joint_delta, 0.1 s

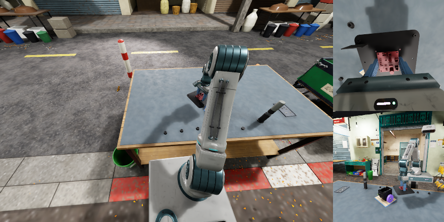R joints 17 38 -3 91 3 50 45, 587 -182 151, 0 0 -100, 91 41 0, 56. Torso joints 504. Base. Camera -1 142 750, 62 -6 -78, -10 -99 0

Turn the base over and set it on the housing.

R565518520463483518368490 B500500500
